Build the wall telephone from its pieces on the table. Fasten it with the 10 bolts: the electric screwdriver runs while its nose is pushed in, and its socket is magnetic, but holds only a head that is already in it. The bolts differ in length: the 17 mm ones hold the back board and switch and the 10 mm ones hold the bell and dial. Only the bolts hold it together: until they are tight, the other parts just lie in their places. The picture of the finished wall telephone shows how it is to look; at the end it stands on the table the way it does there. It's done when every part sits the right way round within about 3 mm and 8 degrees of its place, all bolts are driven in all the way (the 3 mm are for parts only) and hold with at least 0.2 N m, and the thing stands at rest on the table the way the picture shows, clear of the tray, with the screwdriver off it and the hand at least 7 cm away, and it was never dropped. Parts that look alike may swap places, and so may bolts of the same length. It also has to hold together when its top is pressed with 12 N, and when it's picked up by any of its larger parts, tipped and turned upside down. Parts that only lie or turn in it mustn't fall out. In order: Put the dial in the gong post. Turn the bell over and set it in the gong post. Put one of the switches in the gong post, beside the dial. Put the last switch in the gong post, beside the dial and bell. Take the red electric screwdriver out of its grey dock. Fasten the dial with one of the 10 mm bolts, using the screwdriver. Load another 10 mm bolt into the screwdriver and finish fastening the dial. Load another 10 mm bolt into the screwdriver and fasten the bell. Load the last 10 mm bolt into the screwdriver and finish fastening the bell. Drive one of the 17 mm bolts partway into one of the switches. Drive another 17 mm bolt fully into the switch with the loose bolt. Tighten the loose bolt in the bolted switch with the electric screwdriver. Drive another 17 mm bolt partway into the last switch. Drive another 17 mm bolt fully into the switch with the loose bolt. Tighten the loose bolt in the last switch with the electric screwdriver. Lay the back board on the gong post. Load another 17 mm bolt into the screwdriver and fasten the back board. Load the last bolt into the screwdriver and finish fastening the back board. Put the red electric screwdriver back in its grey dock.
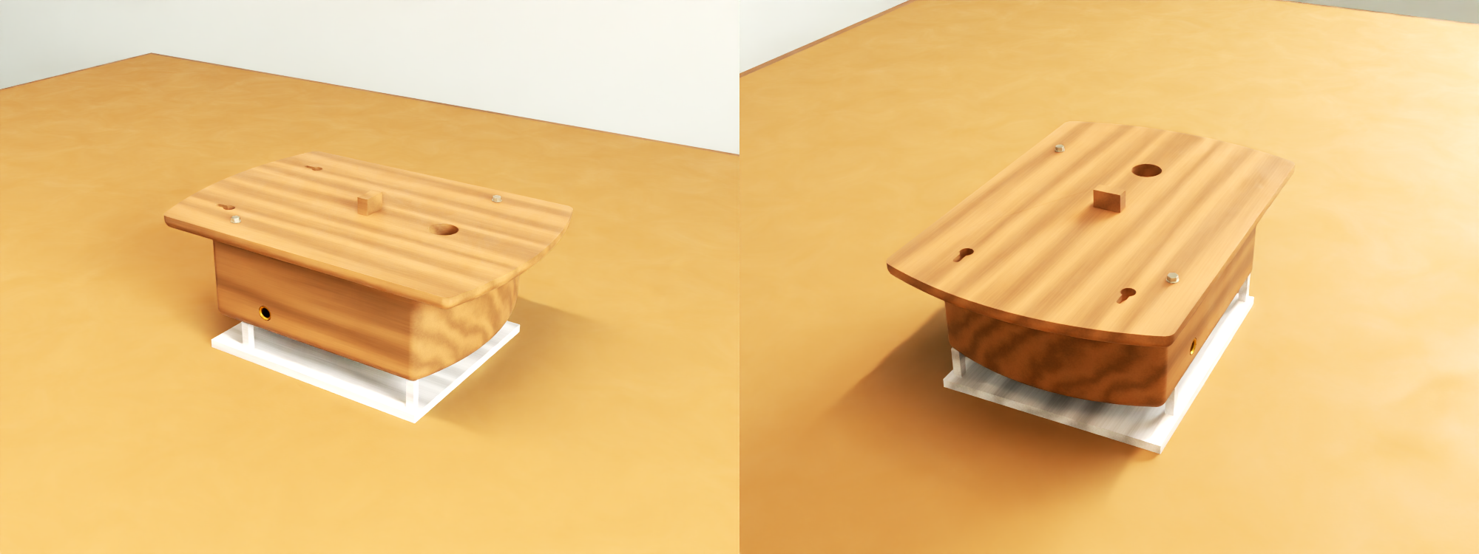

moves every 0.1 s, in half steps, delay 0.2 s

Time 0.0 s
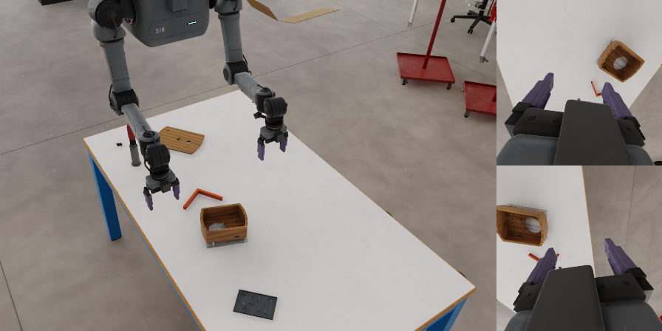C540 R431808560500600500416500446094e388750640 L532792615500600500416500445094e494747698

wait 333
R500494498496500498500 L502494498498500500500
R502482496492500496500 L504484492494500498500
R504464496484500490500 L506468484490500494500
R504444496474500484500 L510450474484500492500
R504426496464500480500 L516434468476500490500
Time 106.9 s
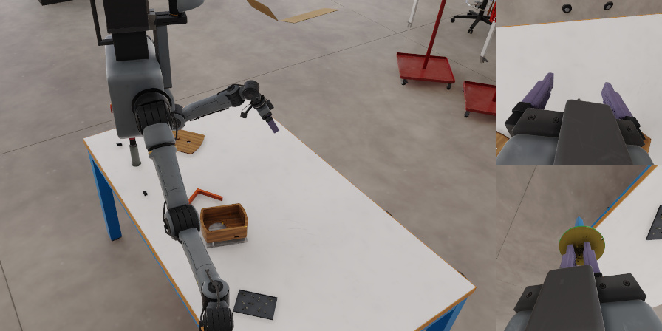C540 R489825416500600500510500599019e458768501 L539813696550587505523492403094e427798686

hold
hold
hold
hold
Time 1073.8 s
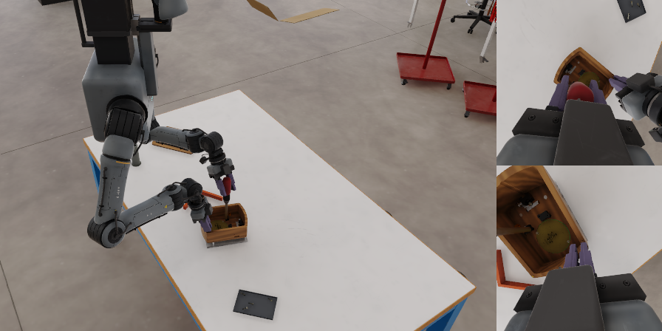C540 R470856573527596497488501401008e393790510 L490827597531589466425501434040e400801664

hold
hold
hold
hold
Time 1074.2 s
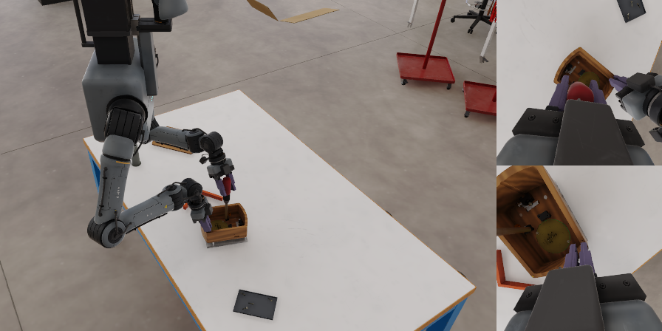C540 R470856573527596497488501401008e393790510 L490827597531589466425501434040e399801664

hold
L501510502
hold
hold
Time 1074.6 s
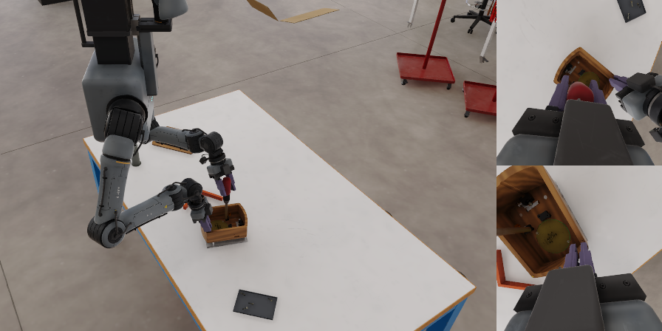C540 R470856573527596497488501401008e393790510 L490827597531589466425501434040e399801664

hold
hold
hold
L501510502
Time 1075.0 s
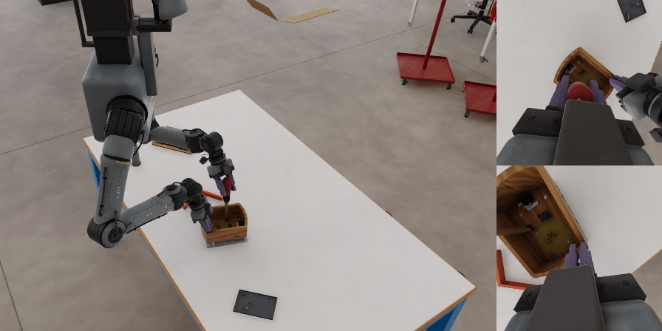C540 R470856573527596497488501401008e393790510 L490827597531589466425501434040e399801664

hold
L500510500
hold
hold
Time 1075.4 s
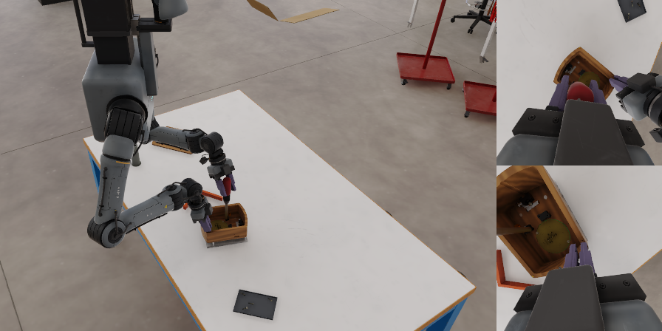C540 R470856573527596497488501401008e393789510 L490827597531589466425501434040e400801664

hold
hold
hold
hold
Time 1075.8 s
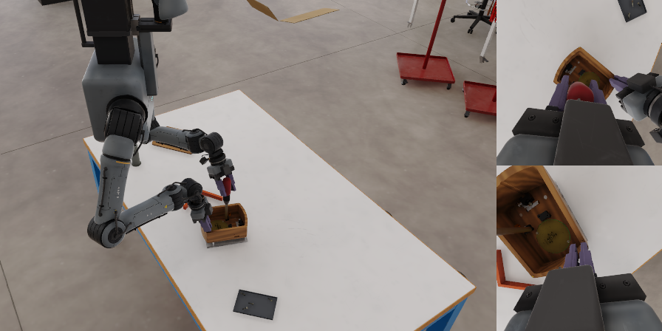C540 R470856573527596497488501401008e393790510 L490827597531589466425501434040e400801664

L499510503
hold
hold
hold
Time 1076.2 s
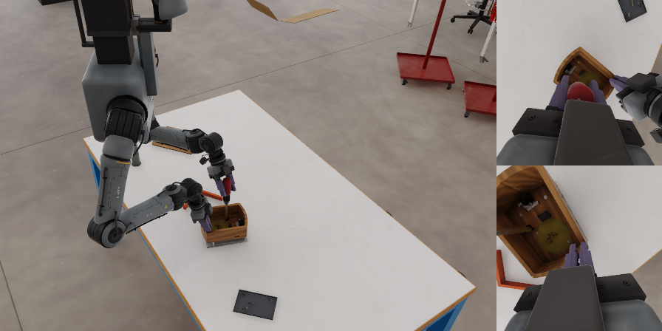C540 R470856573527596497488501401008e393789510 L490828597531589466425501434040e399801664

hold
hold
L501510502
L500510500
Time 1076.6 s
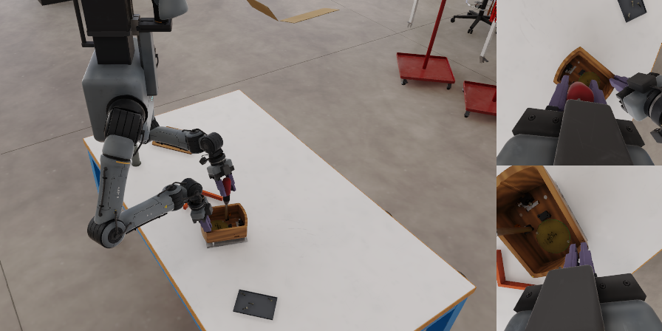C540 R470856573527596497488501401008e393790510 L490828597531589466425501434040e399801664

hold
hold
L499510503
hold
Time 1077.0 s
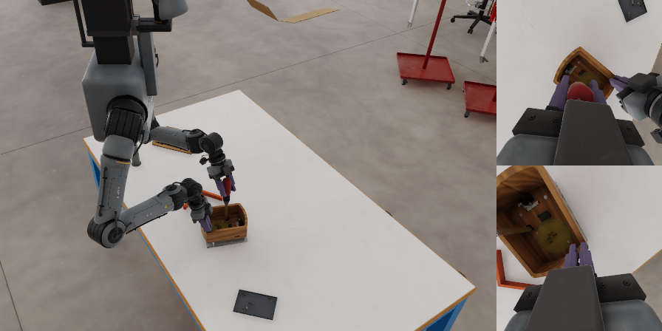C540 R470856573527596497488501401008e393789510 L490828597531589466425501434040e400801664

hold
hold
hold
hold
